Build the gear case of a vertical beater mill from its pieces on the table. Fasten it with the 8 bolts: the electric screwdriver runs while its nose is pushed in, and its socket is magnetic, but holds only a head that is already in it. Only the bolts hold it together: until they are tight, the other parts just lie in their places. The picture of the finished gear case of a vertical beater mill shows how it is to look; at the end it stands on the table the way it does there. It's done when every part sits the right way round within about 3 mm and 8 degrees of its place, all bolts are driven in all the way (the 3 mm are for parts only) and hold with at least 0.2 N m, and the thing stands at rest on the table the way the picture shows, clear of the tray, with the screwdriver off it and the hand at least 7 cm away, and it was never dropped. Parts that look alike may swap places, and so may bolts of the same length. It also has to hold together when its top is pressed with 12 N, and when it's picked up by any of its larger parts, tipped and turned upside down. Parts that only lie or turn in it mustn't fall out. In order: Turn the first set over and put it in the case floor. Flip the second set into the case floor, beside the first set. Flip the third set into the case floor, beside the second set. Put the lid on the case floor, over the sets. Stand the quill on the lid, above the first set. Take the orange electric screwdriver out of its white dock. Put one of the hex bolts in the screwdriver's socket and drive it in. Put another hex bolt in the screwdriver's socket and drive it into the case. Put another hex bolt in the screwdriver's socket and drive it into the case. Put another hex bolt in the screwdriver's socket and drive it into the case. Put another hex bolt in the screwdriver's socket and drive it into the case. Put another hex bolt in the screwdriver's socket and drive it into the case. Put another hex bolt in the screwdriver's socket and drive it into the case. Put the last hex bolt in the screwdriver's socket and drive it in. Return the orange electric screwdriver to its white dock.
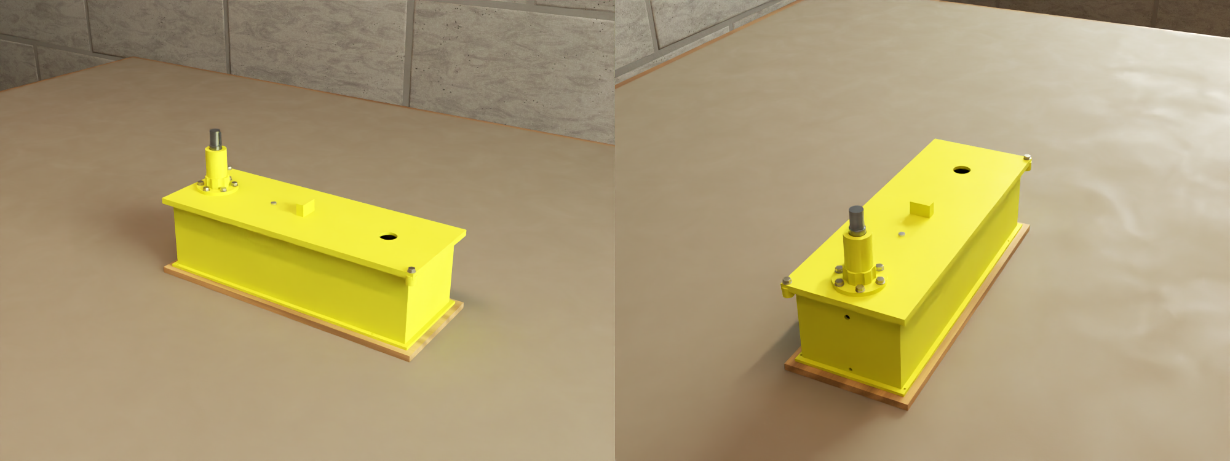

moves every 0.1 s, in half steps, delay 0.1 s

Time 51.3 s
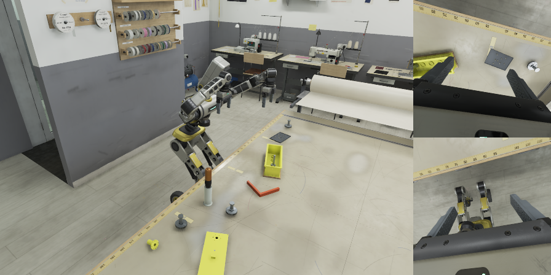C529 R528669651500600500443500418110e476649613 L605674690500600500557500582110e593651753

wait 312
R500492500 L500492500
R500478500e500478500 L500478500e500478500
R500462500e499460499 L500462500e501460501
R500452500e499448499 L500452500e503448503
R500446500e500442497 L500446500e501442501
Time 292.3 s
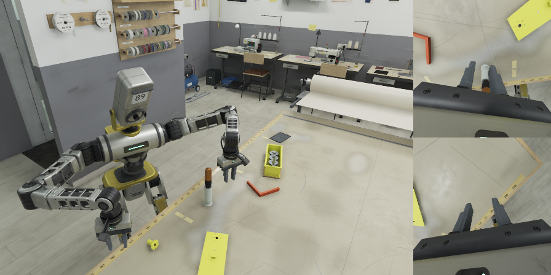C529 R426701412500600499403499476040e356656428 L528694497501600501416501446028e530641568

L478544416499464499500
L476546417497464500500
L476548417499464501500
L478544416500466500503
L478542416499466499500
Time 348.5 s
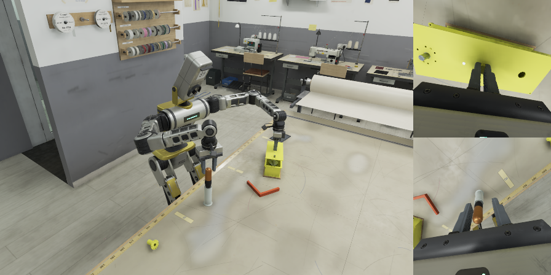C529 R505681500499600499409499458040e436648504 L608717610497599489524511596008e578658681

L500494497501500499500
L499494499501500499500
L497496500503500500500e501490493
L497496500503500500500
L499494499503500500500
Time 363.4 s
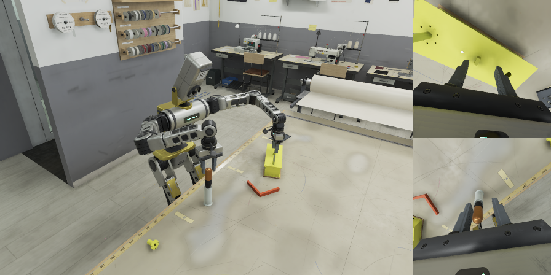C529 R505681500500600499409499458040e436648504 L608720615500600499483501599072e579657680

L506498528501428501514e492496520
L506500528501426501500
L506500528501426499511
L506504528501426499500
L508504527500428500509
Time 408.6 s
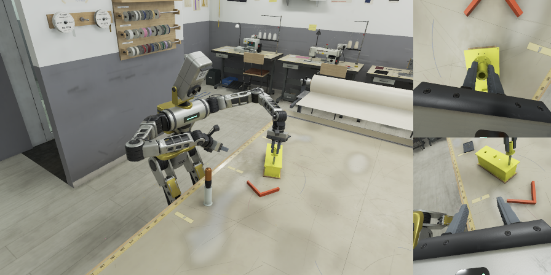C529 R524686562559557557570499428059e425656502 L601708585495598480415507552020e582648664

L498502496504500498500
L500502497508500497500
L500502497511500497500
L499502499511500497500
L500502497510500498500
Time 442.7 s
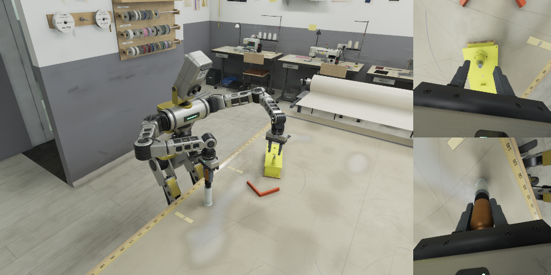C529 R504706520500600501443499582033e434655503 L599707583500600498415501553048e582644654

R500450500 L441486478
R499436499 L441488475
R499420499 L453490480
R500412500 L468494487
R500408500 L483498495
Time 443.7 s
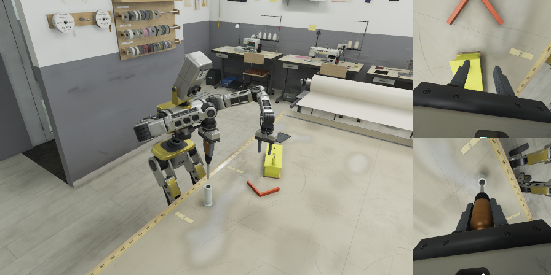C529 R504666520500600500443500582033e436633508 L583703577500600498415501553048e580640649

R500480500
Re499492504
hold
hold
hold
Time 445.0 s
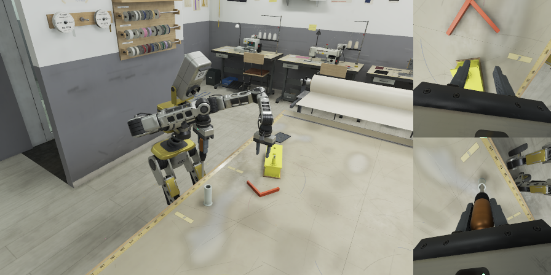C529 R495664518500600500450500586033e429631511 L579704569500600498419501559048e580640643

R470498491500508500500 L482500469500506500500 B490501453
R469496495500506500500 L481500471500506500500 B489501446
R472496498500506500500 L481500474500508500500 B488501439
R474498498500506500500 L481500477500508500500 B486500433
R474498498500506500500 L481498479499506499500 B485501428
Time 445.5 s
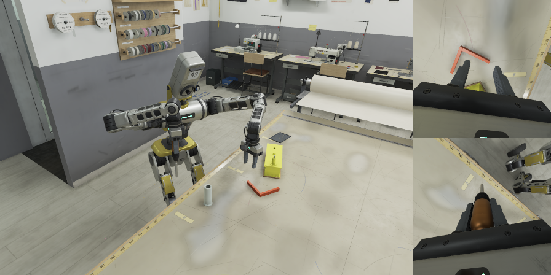C529 R458664517500600500477500597033e391633528 L552704541499600499440500580048e573641611

R477496501500506500500 L483498484497504500500 B484501424
R484498502 L487500488499504501500 B484501421
R487498502500502500500 L488502492500504500500 B483501419
R490498502500502500500 L489500495 B483502418
R493496504500502500500 L493500496 B483502418
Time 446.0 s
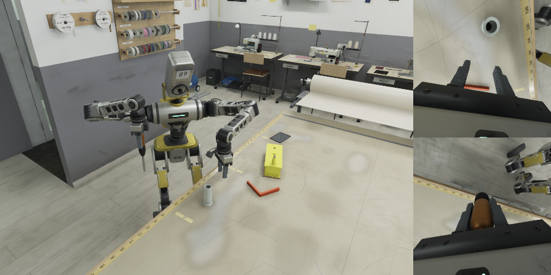C529 R421664529500600501507499600033e363634554 L518704524499600499467501594048e559641588

B484501418
R500498500 L500500500 B484501420
R503500497 L503498503 B484501423
R508498497 L510498504 B485501427
R511498494500498500500 L514500502500498500500 B486501431
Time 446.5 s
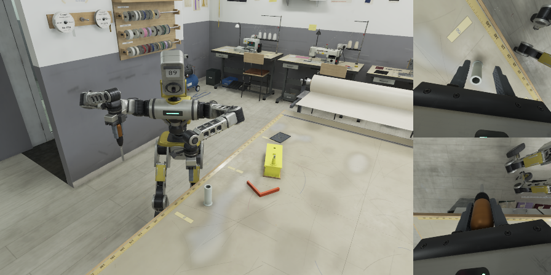C529 R389664552501600500537499593033e340634595 L480703519499600499496501600048e538641567

R512498490500496500500 L517502502500496500500 B487501436
R515498490500494500500 L521500504500496500500 B488501443
R517496488500494500500 L526500502500494500500 B490500450
R519498485500494500500 L528500502500494500500 B491500457
R519500482500494500500 L530500501500494500500 B493500465
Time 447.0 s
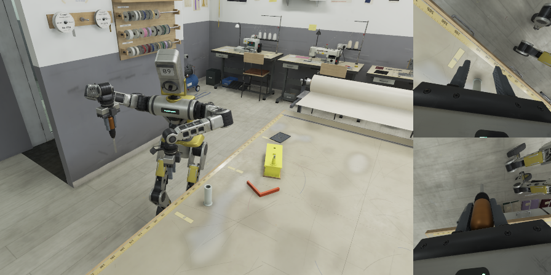C529 R374664572501600500553499585033e335633625 L458704522499600499514501599048e523641557

R522498480501494501500 L533500500500494500500e529494510 B495500474
R523498478500492500500 L537500499500492500500 B497500483
R522500477500492500500 L537500499501492501500 B498500492
R525498477499492501500e518488478 L538500500501492501500 B496500502
R528496474499492501500 L542500502500492500500 B488500513
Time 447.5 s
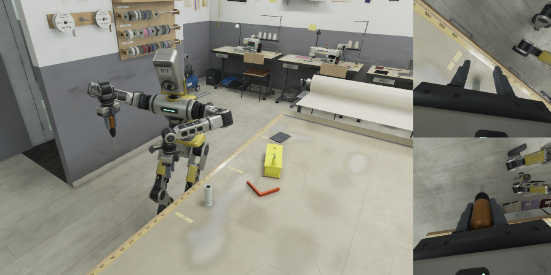C529 R375664574501600500553499585033e337632632 L459703524498600500515501599048e523640556

R530496476500490500500 L547500503500490500500 B476500525
R535496478500490500500 L551498507499488501500 B465499536
R538496478499490501500 L551498510500490500500 B455498546
R535496478499490501500 L547498509500490500500 B447497555
R532498483499490499500 L543498510499492499500 B441497562
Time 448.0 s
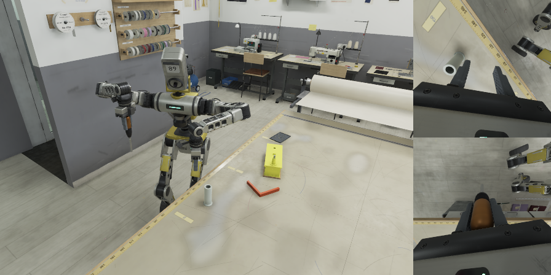C529 R400664574500600501533500594033e351630626 L493704544498600499493500600048e548642582

R528498488499492499500 L537498513499492499500 B437496567
R522498491500494500500 L527500512500494500500 B434496570
R515498495 L517500508500496500500 B433495571
R508498500 L509498505 B435496569
R499498499 L500498500 B438496566
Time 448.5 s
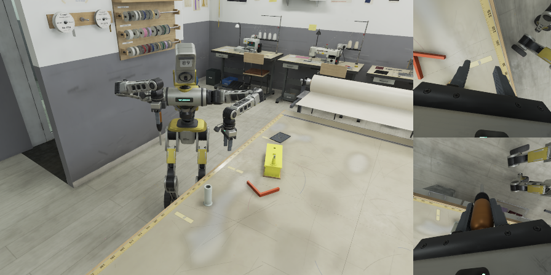C529 R438664596500600501503499600033e377629631 L535704596499600498462501593048e577643648

R490498499 L490500493500502500500 B443497560
R482498502500504500500 L483500489500504500500 B450497553
R473498502500506500500 L475500482501506499500 B459498543
R467500500500506500500 L471502475501506499500e479488469 B469499533
R463500498501508499500 L467502471501508501500 B480500522
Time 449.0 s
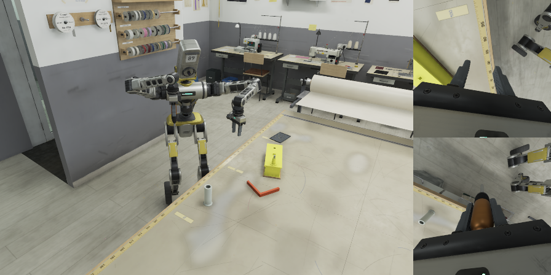C529 R452664621500600500486500599033e388630644 L549703636500600498447501585048e582643699

R460500501501510499500 L465500470500510500500 B491500511
R460500501500510500500 L465500470500510500500
R466500501500508500500e471498514 L468500473500508500500
R477498503500506500500 L480502484500506500500
R489496503 L490500493
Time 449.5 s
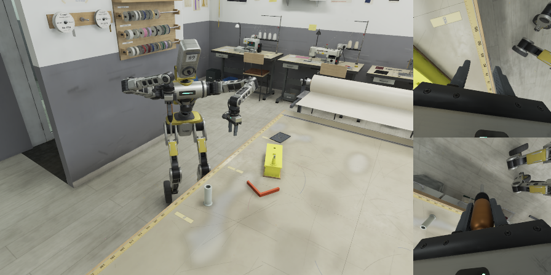C529 R445664624501600500491500600033e380631649 L542704635499600498452501588048e575641699

hold
R500498500
hold
hold
hold
hold
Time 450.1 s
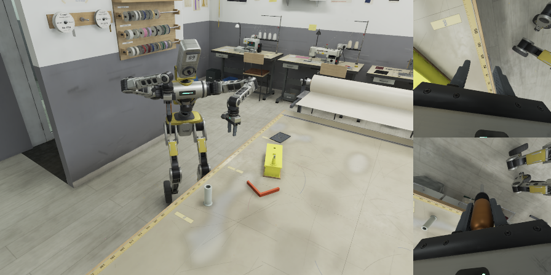C529 R444664624500600500491500600033e380631649 L542703635499600498452501588048e575641699

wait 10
L501500501 B502500503
R507498498500498500500 L506500505500498500500 B506500511
R520498497500496500500 L516500512500496500500 B511500521
R531498496500492500500 L527502520500492500500 B517501532
R535498498500490500500 L530502526500490500500 B522501541
R535498498500492500500 L529502527500492500500 B527501550
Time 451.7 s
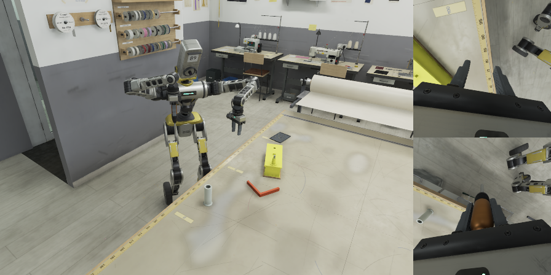C529 R455664619501600500483500598033e390630640 L551703638500600498445502583048e580641705

R531500499500492500500 L525500526500492500500 B531501558
R528500502500492500500 L522500526501492501500 B535502564
R527498503500494500500 L518500525501494501500 B537503570
R523498505500494500500 L513500524500494500500 B539503575
R519498507500494500500 L511500521500494500500 B541503578
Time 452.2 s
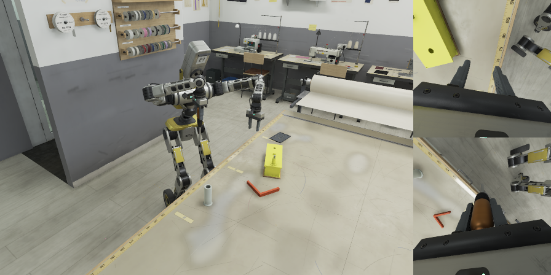C529 R496664607500600501455500589033e427630611 L582703653500600498423501563048e593643725

R514498505499496499500 L508500515500496500500 B543503580
R510498504 L505500510 B543503581
R506498503 L502500507 B543503580
B541503578
R496498499 L500500497 B540503575
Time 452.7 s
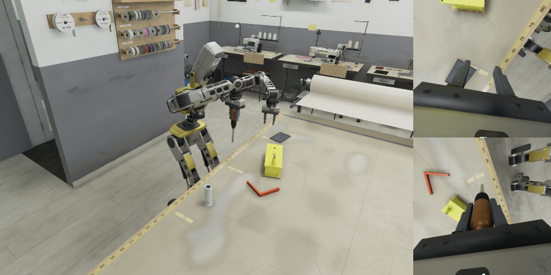C529 R545664605501600500428500570033e477629587 L611704676501600498406501535048e598644749

R491498497 L500500492 B537503570
R490498493500502500500 L500498486500502500500 B534502564
R486498489500506500500 L498498482500506500500 B530501558
R483498486500506500500 L498500476500506500500 B527501550
R481498482500506500500 L501500470500506500500 B522501541
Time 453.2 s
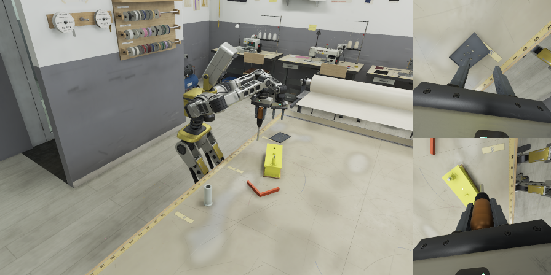C529 R581664611500600500414500551033e520630577 L629703696501600498401501512048e599643763

R481498479500508500500 L503500467500508500500 B517501532
R477496478500508500500 L502498466500508500500 B511500522
R475496477500508500500 L500498462500508500500 B506500511
R475498474500510500500 L500500459501510499500e513490463
R478498477500508500500 L502500463501508499500
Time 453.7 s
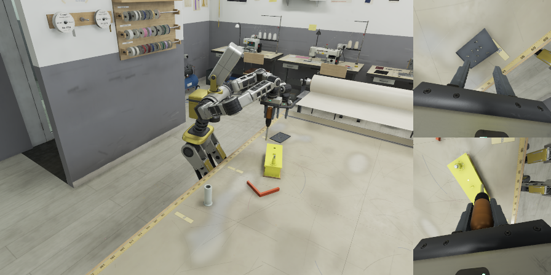C529 R591664611500600500412500547033e534631572 L636703698501600498400501508048e602642763

R484498485500504500500 L502498474500504500500
R493498493500502500500 L501500487
R499498499
L500500500499502499500
R499498499
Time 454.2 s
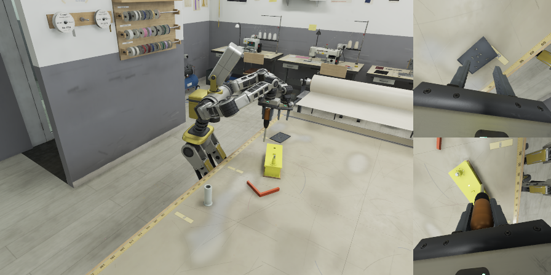C529 R588664607500600501414500551033e530632570 L636704692501600499401501512048e604641757

hold
hold
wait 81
L500500500500500500503
R499498501500496500500 L500504500500498500500
R496500502500488500500e494494500 L500508503500496500492
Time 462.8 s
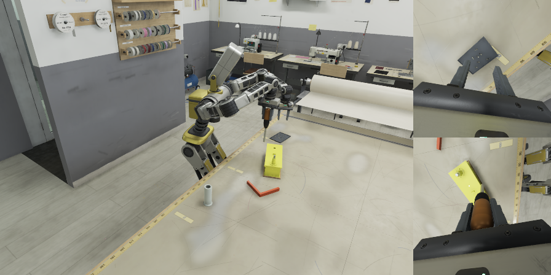C529 R588664607500600501414500551033e530632570 L636704692501600498401501513051e604641757

R492502503500474500500 L502516507500492500500
R486502506500462500500 L506528511500486500494
R482502508500448500500e489496495 L508538515501480501500
R480504509500436500500e484490496 L506546517501476501494
R479504511500430500500 L508548518500474500500
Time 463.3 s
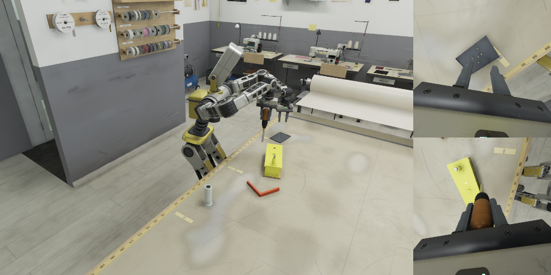C529 R585665608500600501403500525033e528631569 L637709694501600499400501503037e604644758

R478506509499430501500 L509548520500472500494
R480506509499436501500 L512548519500472500500
R483504509500444500500 L510548518500474500494
R487502507500456500500 L509548520500474500500
R490502505500470500500 L509550520501474501495
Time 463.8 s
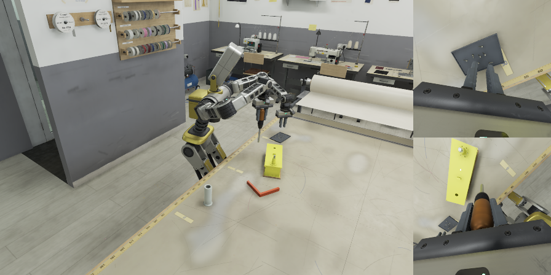C529 R580667610500600500406500465033e527633567 L640722699501600499403501478019e605649760

R494500503500484500500e496498499 L512550519503474500500
L510548518501474499496
L508544518500476500500
R500498500 L508538515500478500500
L506528511500484500500
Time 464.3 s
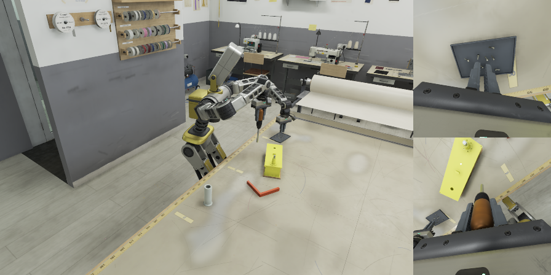C529 R578667611500600500413500452033e526634566 L642736704500600500411500455010e605654761

L504518507500490500500
L503510506500494500500
hold
L500500500
hold
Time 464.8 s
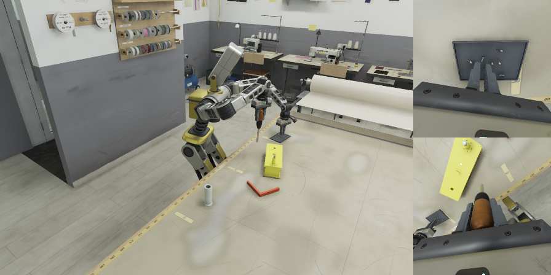C529 R579667611500600500412500452033e526634566 L643740706500600500415500447010e605657761

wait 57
L500502500500502500500
L501508501500504500500
L503514500500504500500
L503520500500506500500
L501520501500506500500
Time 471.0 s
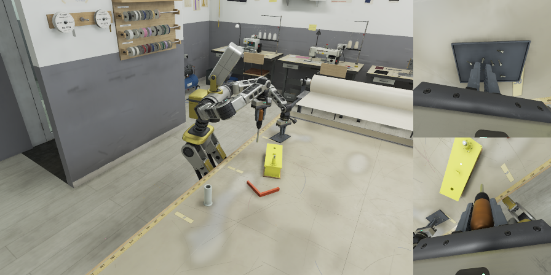C529 R579667611500600500412500452033e526634566 L644742706500600500414500449010e606657760

L501516501e503500494
L501512501
L500508500
L499506501
hold
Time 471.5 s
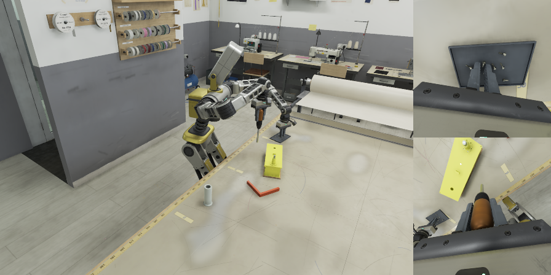C529 R578667611500600500412500452033e526633566 L644746706500600500413500451010e606658759

L500504500500500500503
L500504500500500500503
L497504500500500500495
hold
hold
L499504501500500500495
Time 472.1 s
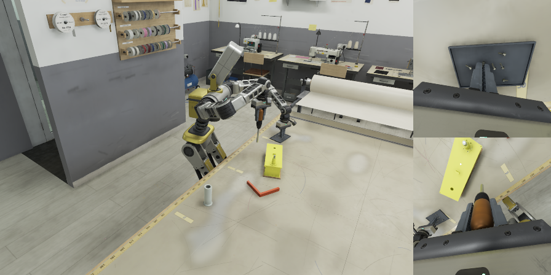C529 R578667611500600500412500452033e526633566 L644746706501600500413501451003e606658759

hold
hold
hold
hold
hold
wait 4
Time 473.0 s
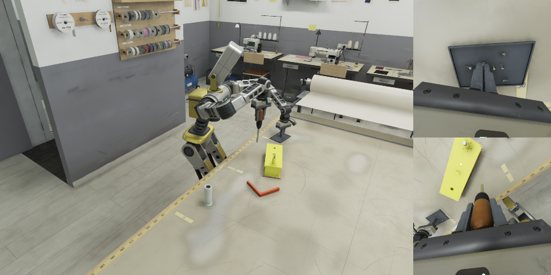C529 R578667611500600500412500452033e526633566 L644746706501600500413501451002e606658759

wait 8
L501500501
L500492500
L493480493496504502500
L482466478490508505500
L469458460483512506500
L453456439475516509500
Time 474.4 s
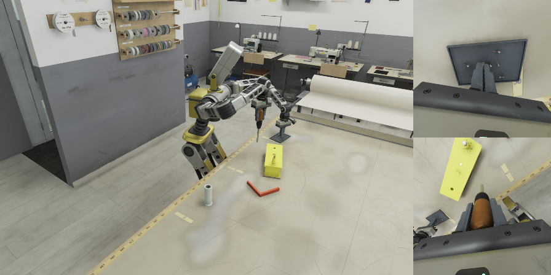C529 R579667611500600500412500452033e526633566 L642742704499600497411498454002e606657760

L443454427468522511500
L438454420463524510500
L438452417462524508500
L440450418461524507500e496502507
L438450420459522505500
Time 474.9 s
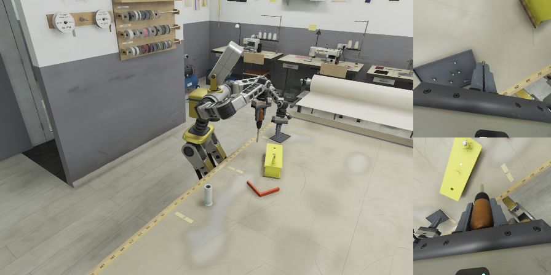C529 R579667611500600500412500452033e526633566 L628729684489595470405481475002e604657764

L435450420458522504500
L435454420459522503500
L437460418458520501500
L435466414456518500500
L434474413458518498500
